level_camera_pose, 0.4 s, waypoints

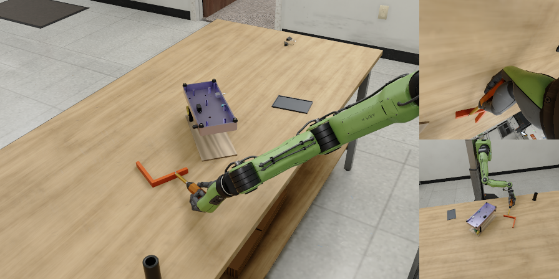R -66 888 979, -52 27 81, -40 77 -50, 20, tips 15 31 124, 24 64 125, 6 67 125, -10 43 56. Base. Camera 937, -2 58 81, 100 4 0
R483722495448527581460577450020t500500500i500500500m500500500r500500500 B500500500

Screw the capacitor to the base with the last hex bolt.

R483722495449526582461578450005t502527490i498488496m499481491r500499501
